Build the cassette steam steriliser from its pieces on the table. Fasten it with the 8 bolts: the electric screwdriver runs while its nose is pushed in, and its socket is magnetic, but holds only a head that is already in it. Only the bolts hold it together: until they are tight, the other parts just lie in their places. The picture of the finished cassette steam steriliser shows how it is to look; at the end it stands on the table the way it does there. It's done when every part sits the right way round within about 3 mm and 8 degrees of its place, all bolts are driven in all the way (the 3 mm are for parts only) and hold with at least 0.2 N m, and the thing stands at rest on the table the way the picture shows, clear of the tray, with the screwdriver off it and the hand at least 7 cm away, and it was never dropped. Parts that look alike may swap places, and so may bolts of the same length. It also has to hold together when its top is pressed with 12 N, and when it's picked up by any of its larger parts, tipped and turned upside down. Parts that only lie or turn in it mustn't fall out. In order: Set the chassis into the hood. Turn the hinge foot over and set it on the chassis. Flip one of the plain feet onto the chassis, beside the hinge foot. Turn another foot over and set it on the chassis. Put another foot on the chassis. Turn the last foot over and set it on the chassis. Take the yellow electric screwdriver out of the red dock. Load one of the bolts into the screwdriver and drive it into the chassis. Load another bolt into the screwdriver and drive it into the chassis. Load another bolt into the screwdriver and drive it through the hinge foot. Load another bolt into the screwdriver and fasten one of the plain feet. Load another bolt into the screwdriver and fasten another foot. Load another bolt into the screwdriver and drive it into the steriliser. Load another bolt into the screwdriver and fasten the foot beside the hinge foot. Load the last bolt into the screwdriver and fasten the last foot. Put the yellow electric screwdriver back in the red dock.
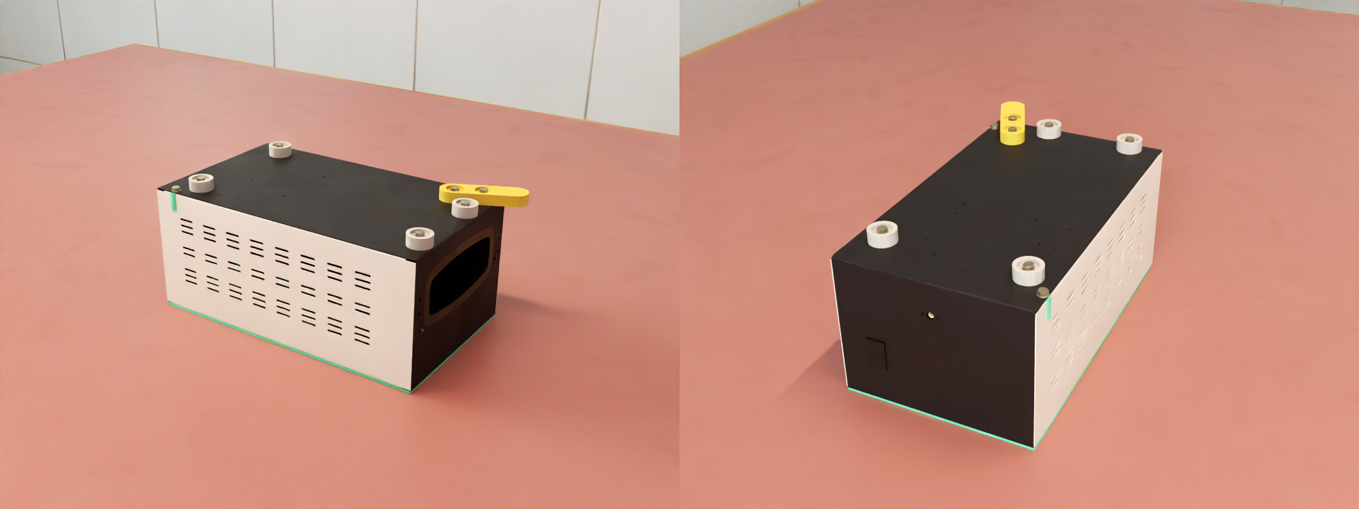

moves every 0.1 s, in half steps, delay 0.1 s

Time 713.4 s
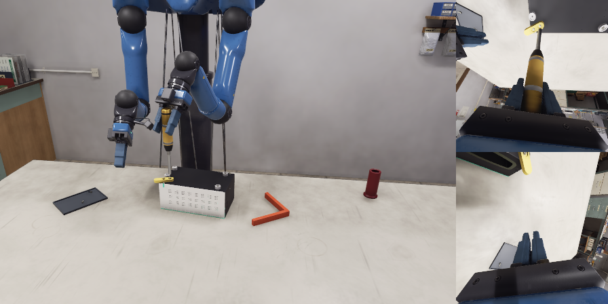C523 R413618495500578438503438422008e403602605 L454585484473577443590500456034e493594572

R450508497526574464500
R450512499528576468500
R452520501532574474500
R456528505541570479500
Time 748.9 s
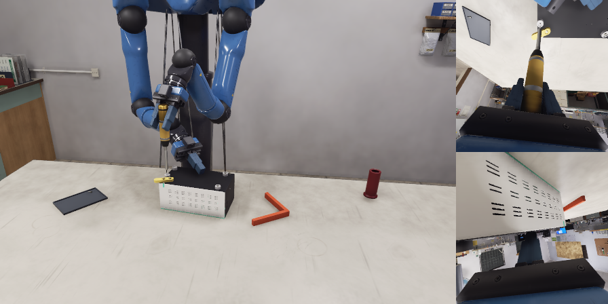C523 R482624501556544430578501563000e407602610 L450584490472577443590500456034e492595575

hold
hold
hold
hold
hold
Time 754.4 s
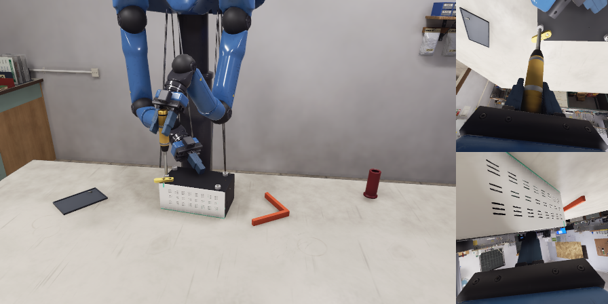C523 R482624501556544430578501563000e407602610 L450588490472577443590500456034e493596577

L506506502
hold
L502506500
L500506500
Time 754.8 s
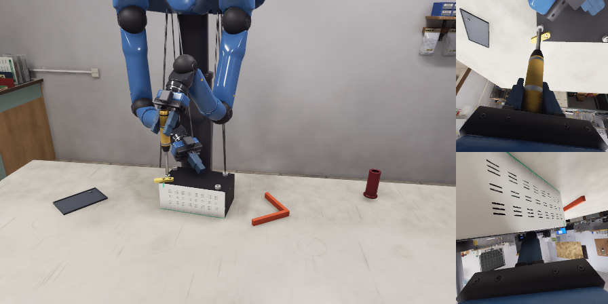C523 R482624501556544430578501563000e407602610 L451588491472577443590500456034e494596578

L498506500
hold
L498504496
hold
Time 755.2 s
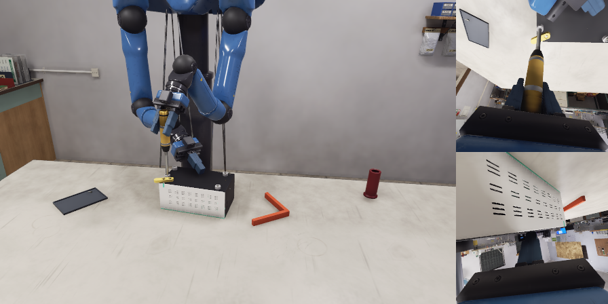C523 R482624501556544430578501563000e407602610 L451588491472577442590500456034e494596578

hold
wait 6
L500506498
L500510498
L500510498
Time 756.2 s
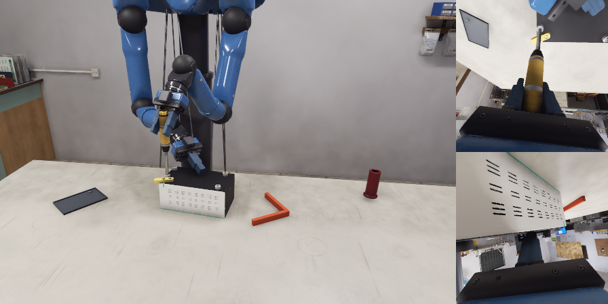C523 R482624501556544430578501563000e407602610 L450588491472577443590500456034e493596578

L500508498
hold
hold
hold
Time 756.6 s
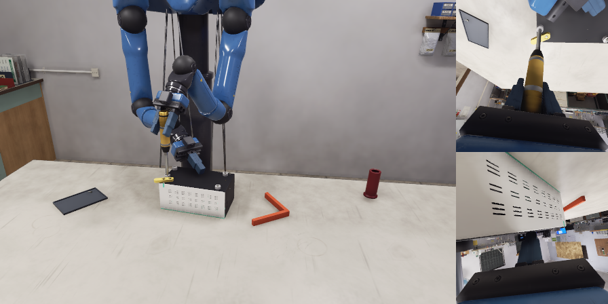C523 R482624501556544430578501563000e407602610 L450589491472577442590500456034e494596579

hold
hold
hold
L500508498
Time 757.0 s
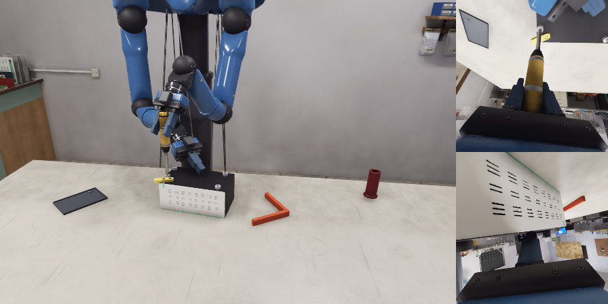C523 R482624501556544430578501563000e407602610 L450589491472577442590500456034e494596579

hold
hold
hold
hold
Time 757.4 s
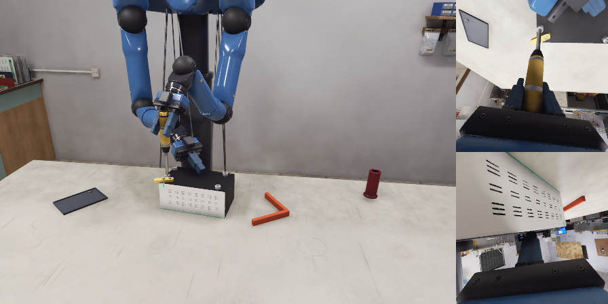C523 R482624501556544430578501563000e407602610 L450589491472577442590500456034e494596579

L500506496
L500502496
L500498496
L500498498
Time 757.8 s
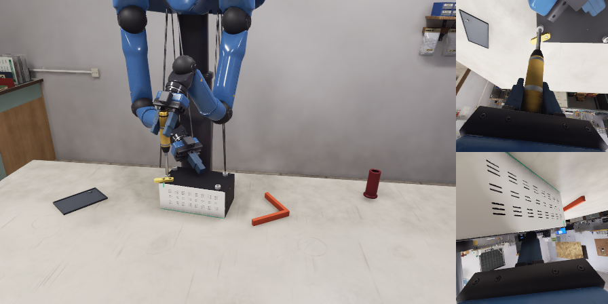C523 R482624501556544430578501563000e407602610 L450589491472577443590500456034e494596579

hold
hold
hold
hold
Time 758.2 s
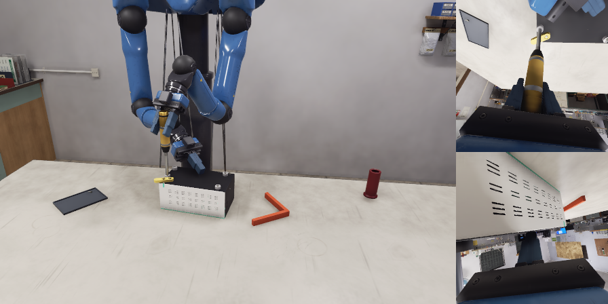C523 R482624501556544430578501563000e407602610 L450589491472577443590500456034e493596578

hold
hold
hold
hold
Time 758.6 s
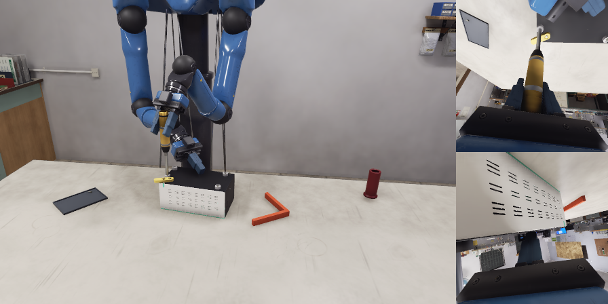C523 R482624501556544430578501563000e407602610 L450589491472577443590500456034e493596578

L500502498
L500508500
L500510500
L500510498
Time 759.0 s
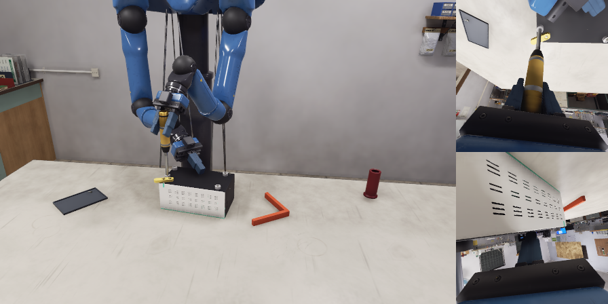C523 R482624501556544430578501563000e407602610 L450589491472577442590500456034e493596579

hold
L500510496
hold
hold
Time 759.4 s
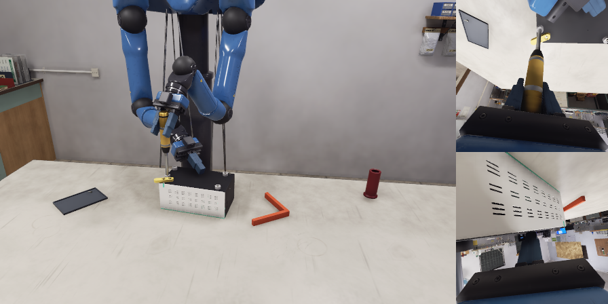C523 R482624501556544430578501563000e407602610 L450589491472577443590500456034e494596579

L498508498
hold
hold
L500508496
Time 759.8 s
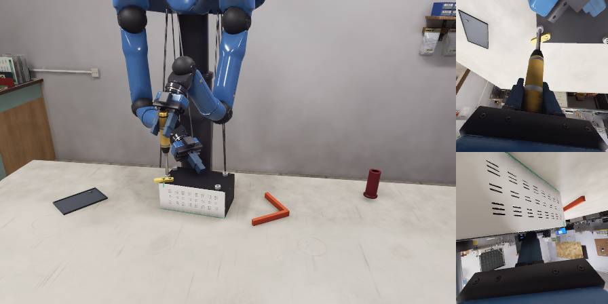C523 R482624501556544430578501563000e407602610 L450589491473577442590499456034e494596579

hold
hold
hold
hold
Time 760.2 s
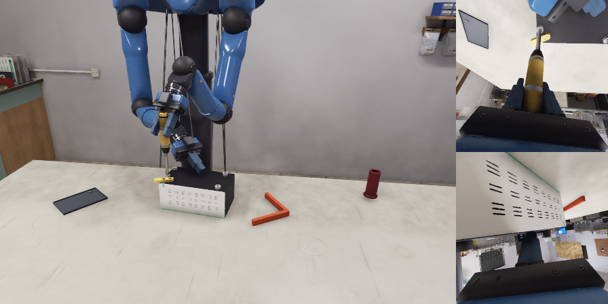C523 R482624501556544430578501563000e407602610 L450589491473577443590500456034e494596579

hold
L500508496
L500510496
hold
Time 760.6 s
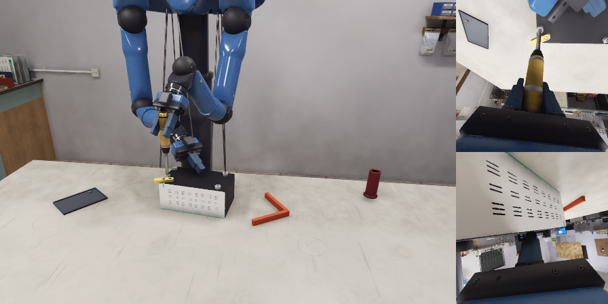C523 R482624501556544430578501563000e407602610 L450590491472577443590500456034e494596579

hold
hold
L498508498
hold
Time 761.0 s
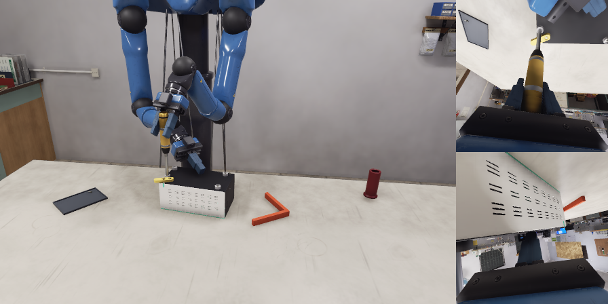C523 R482624501556544430578501563000e407602610 L450590491473577443590500456034e494596579

hold
L500510498
hold
hold
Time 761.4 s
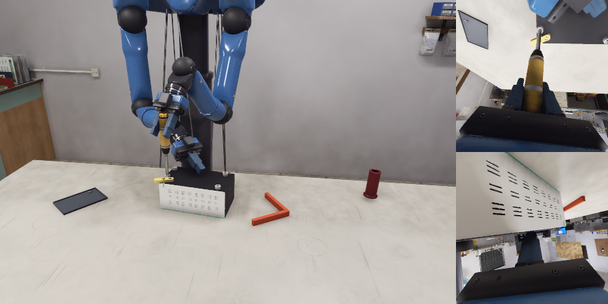C523 R482624501556544430578501563000e407602610 L450590491473577442590499456034e494596579

hold
hold
L500508496
hold
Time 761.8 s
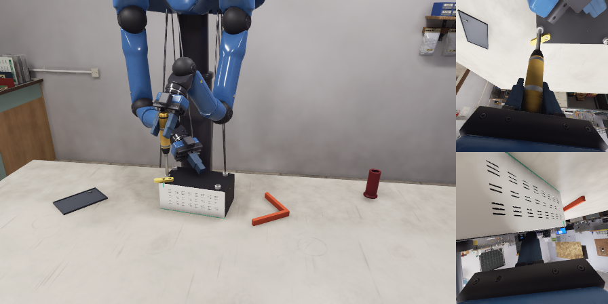C523 R482624501556544430578501563000e407602610 L450590491473577442590500456034e494596579

hold
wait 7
L500504496
L500498496
L500490498
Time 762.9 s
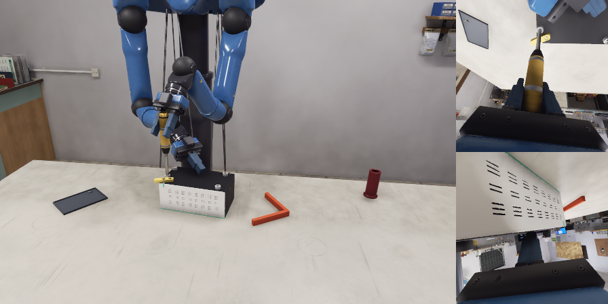C523 R482624501556544430578501563000e407602610 L450589491472577443590500456034e494596579

L500484498
L500476498
L500480500
L500488500
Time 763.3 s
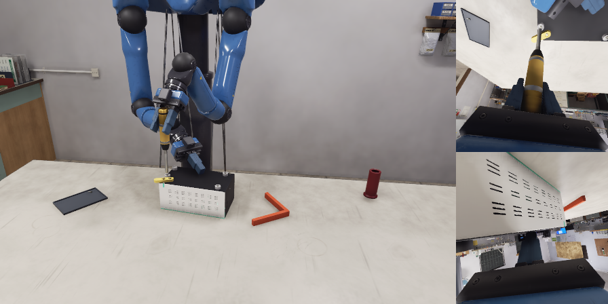C523 R482624501556544430578501563000e407602610 L450586490472577443590500456034e493596577

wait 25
R498516502
hold
hold
hold
hold
hold
hold
hold
R496510504
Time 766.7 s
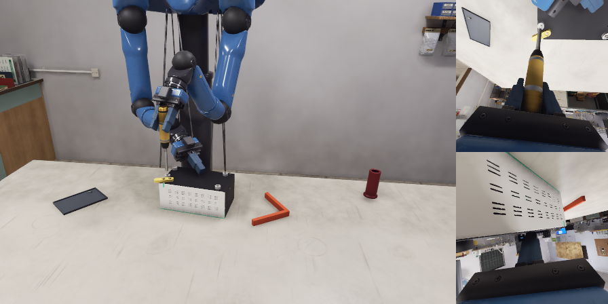C523 R481624501556544430578501563000e407602610 L450585491472577443590500456034e492595576

R491504509
R481490513506504502500
R467476516510508499509
R449470514516516493500
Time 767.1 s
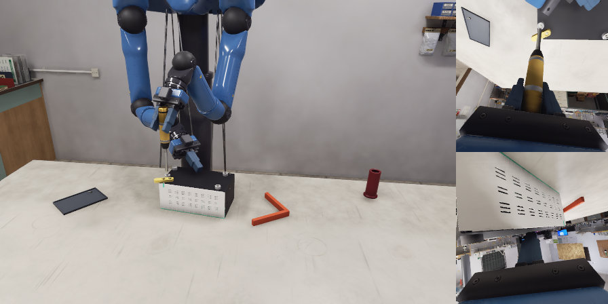C523 R478623503555547431579499562000e406602611 L450585490472577443590500456034e492595576

R431472511521528489500
R414480504527538486500
R406490498531546484500
R398498497533552482500
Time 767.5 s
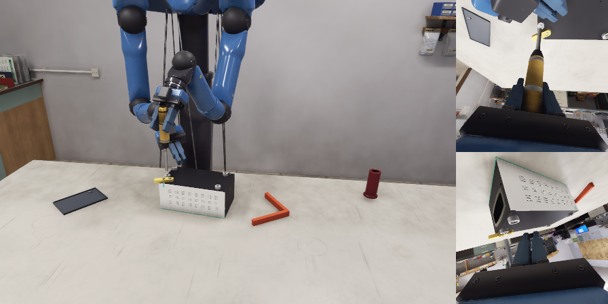C523 R462617505543555429590482540008e403603616 L450585490472577443590500456034e492595576

R393500495533556482500
R394500497531560482500
R396500499529564482500
R396502499527568480500
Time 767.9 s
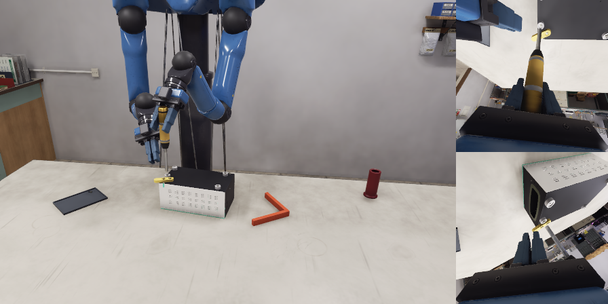C523 R438618504521568430593463493008e402603618 L450585490472577443590500456034e492595576

R394502501525570480500
R392506501525572482500
R392508501523576482500
R398518503525580486500
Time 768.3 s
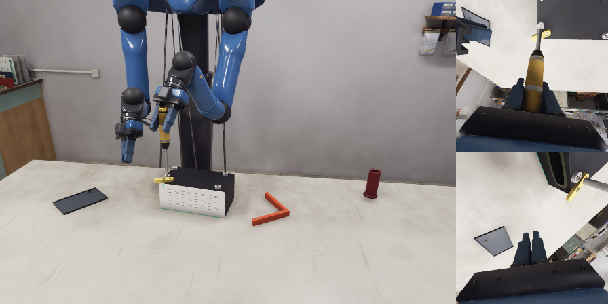C523 R415619505497579439568457441008e402602614 L450585490472577443590500456034e492595576

R404530507527580490500
R410542510530580494500
R417554514534578498500
R427556513536576504500
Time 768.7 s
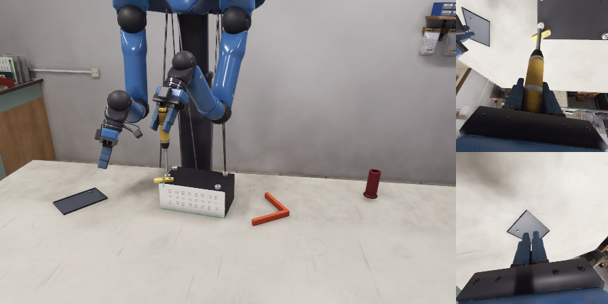C523 R394627506474591467517470406008e403601602 L450585490472577443590500456034e492595576

R435554513537572508500
R449550512531558508500
R463546511524542506500
R478542507516524503500
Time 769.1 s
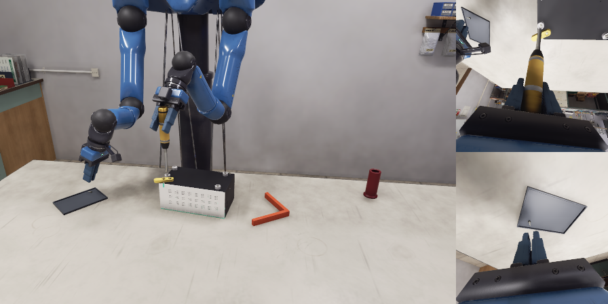C523 R381639509463593506469494405008e402596586 L450585490472577443590500456034e492595576

R490536505506510502500
R498526502
R500516502
R500506500500500500500
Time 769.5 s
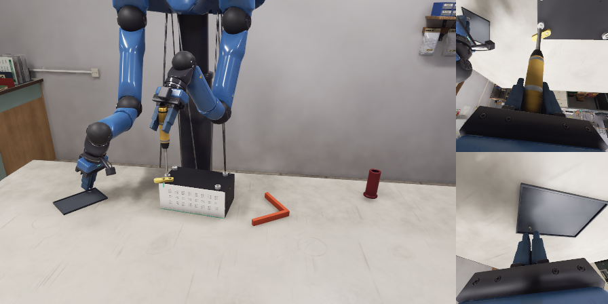C523 R378646510463592514462499408008e401594581 L450585490472577443590500456034e492595576

R500502500
hold
hold
hold
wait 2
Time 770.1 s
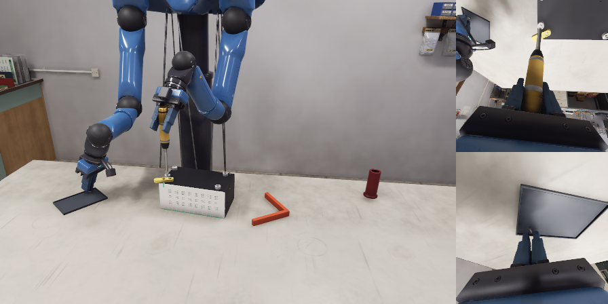C523 R378647510463592514462499408008e401594581 L450585490472577443590500456034e492595576

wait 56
R500502500
R500506500
R500506500
R500506500
R500504502
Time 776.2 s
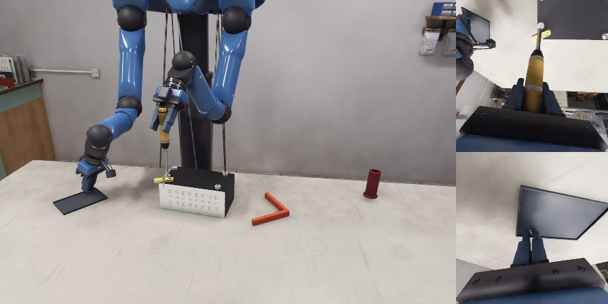C523 R378648509463592514462499408008e401594581 L450585490472577443590500456034e492595576

R500504502
R500504502
hold
R500502502
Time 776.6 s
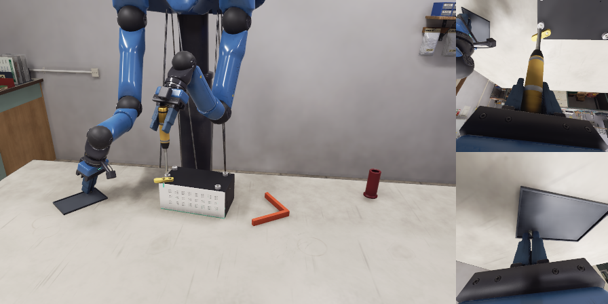C523 R378649510463592514462499408008e401594581 L450585490472577443590500456034e492595576

hold
R500500500
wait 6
R500500502500500500497
hold
hold
R500500500498500500503
hold
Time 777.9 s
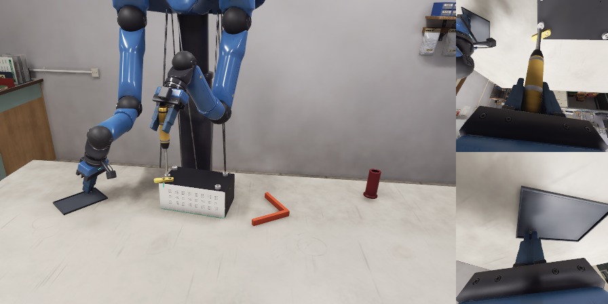C523 R379649510463592514462499408003e401594581 L450585490472577443590500456034e492595576

R500500500500500500500
hold
hold
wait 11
R500492500 L500494500
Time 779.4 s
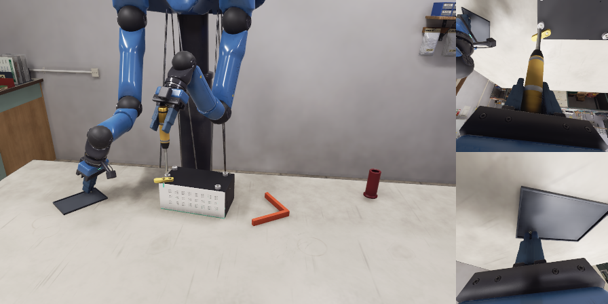C523 R379649510463592514462499408003e401594581 L450585490472577443590500456034e492595576

R500484502 L496488502
R502474502498500498500 L482482505500502500500
R506464502493500492500 L465478510500506500500
R514462499487498479500 L441480516500510500500
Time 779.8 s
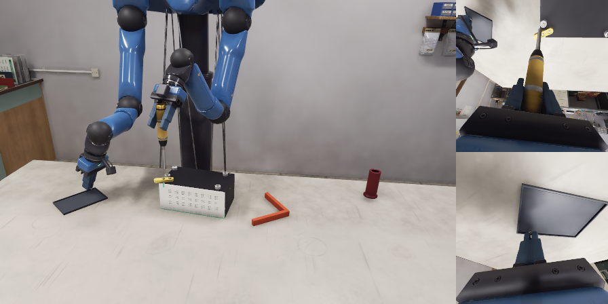C523 R379645510465593513462498408003e401594581 L448583491471577443589500455034e491594575

R522468496478496465500 L421482521500512500500
R532474496469496452500 L405484525500514500500
R542478495462496438500 L398484527500514500500
R548478495461498429500 L396486527500516500500
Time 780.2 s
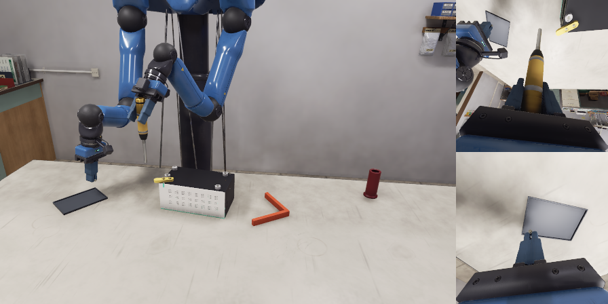C523 R385638509494600493463491408003e398597588 L429579495466577446585500447034e483591573

R550476495463498424500 L397486525500516500500
R550472495465502422500 L407492524500514500500
R548468497469506422500 L419498522500512500500
R544468499475508426500 L439506516500510500500
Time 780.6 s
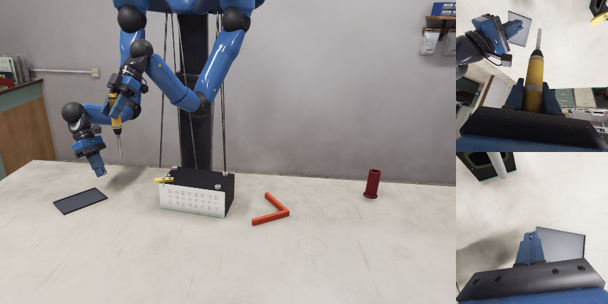C523 R396632508548581466456489411003e395600600 L407578501461578450578500438034e473587572

R538470499479508433500 L461514511500508500500
R526478500487506451500 L482514505
R514484499492506466500 L496514502
R508492499495504482500 L502508500
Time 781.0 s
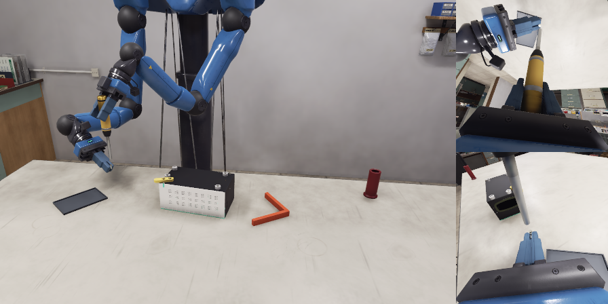C523 R402627508575549454449498414003e394601605 L399581502459578452576499435034e469586573

hold
hold
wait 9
L500500502
L502506502
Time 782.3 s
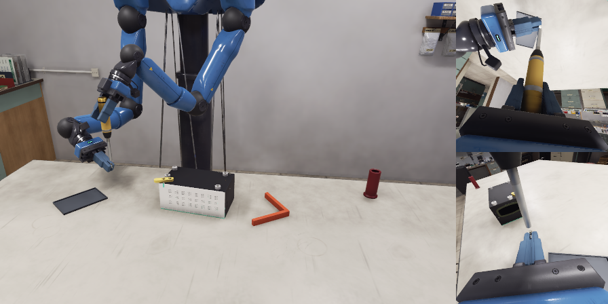C523 R403626508576544453447499415003e394602606 L400582502459578452576499435034e470586573

L502512502
R500498502 L502512502
L500510500
L500506500
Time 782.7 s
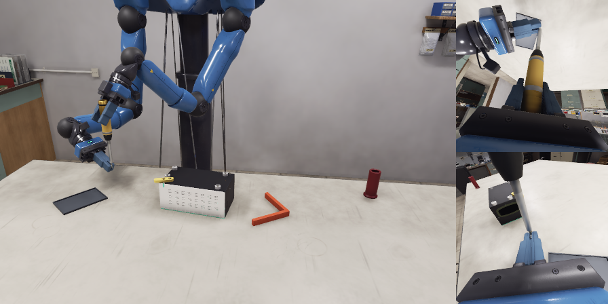C523 R403626508576544453447499415003e394602606 L400584503459578452576499435034e471587574

L500506502
L500508502
R502496500498500496500 L500508500
R502496500493500488500 L502506500
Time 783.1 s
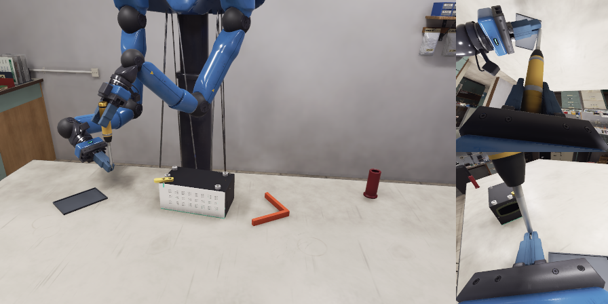C523 R403627508576545453447500415003e395602606 L400586502459578452576500435034e471588575

R502496498489500483500
R502494498489500481500
R502494498489500481500
R502496500487500481500
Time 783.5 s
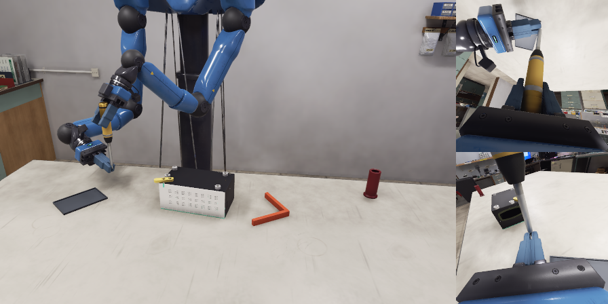C523 R404627508580533451447500415003e394601606 L400586502459578452576499435034e472588575

R504496500487500481500
R504496500489500481500
R502496500489500481500
R502496500489500481500
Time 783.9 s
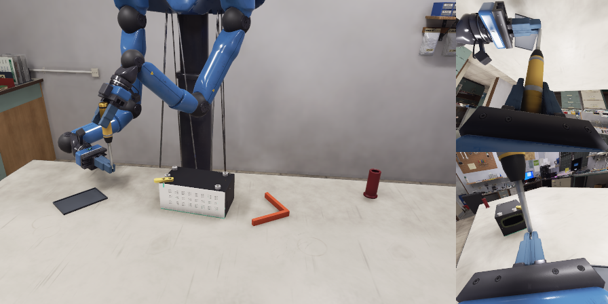C523 R404627507584517448447500415003e393601606 L400586502459578452576499435034e471588575

R504498500487498481500
R504496500487498481500
R504496500491500483500 L500504500
L500506500
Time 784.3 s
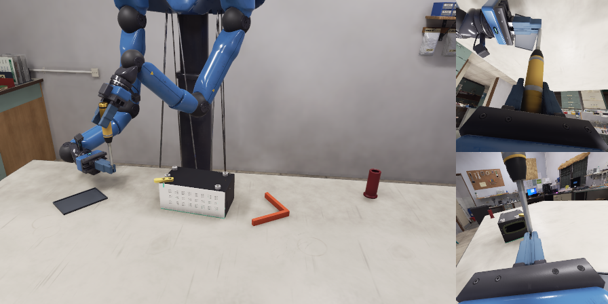C523 R405627507585501448448500415003e392601603 L400586502459578452576499435034e471588575

R500496502498500496500 L500508502
R500496502 L500508502500500502500
L502508500
L502508502
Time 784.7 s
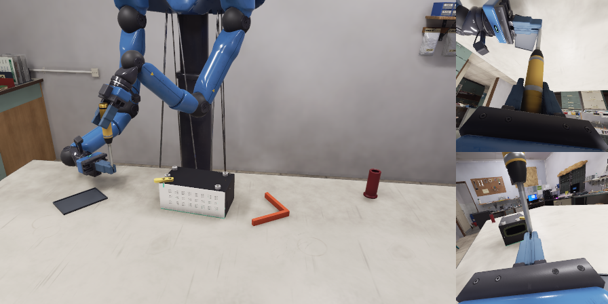C523 R405627507585496448448501415003e391601602 L400587502459578452576500435034e472588575

hold
R502496500500500502500 L498506502
R500496502502500506500 L496506502
R500496502505500510500 L496506500
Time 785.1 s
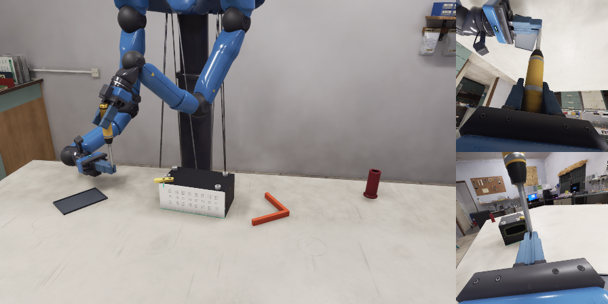C523 R405627507585497448448500415003e392601602 L400587502459578452576500435034e472588575

R500496500507500510500 L498506498
R500496500504500506500
L500506502
L500500502
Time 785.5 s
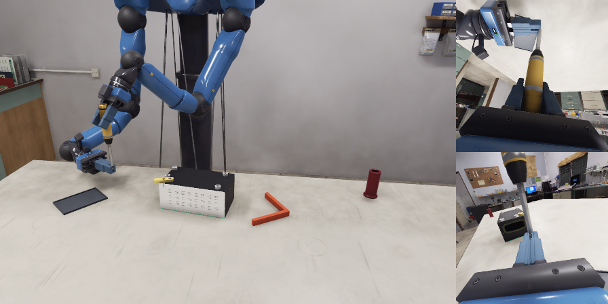C523 R405627507585505448448500415003e392601604 L400587502460578452576499435034e472588575

R502496502498500496500 L500496502
R502498502496500494500 L500496502
R502498500495500492500 L498498502
hold
